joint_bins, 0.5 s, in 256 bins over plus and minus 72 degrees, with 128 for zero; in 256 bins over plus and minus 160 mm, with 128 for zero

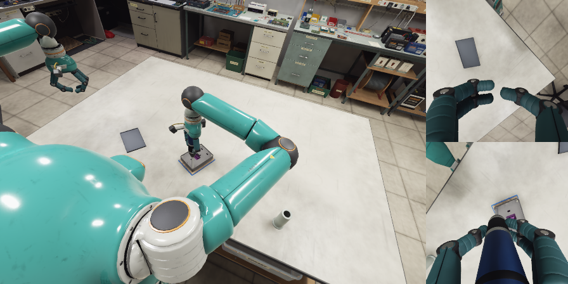R joints 85 48 -62 113 86 -96 37, 409 -87 946, 1 1 -100, 71 70 2, 27, tips 0 -23 145, 12 21 146, -12 22 146. L joints 47 95 -17 110 102 -103 -18, 378 420 1052, -1 1 -100, -64 77 1, 9, tips 0 14 129, 12 -12 130, -12 -12 130. Torso joints 468. Base. Camera -33 -307 1530, 64 20 -74, 38 -92 8

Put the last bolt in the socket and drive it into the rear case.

127 128 127 128 127 129 128 24 128 128 128 128 128 128 128 128 128 128 128 128 128 128 128 128 18 128 128 128 128 128 128 128 128 128 128 128 128 128
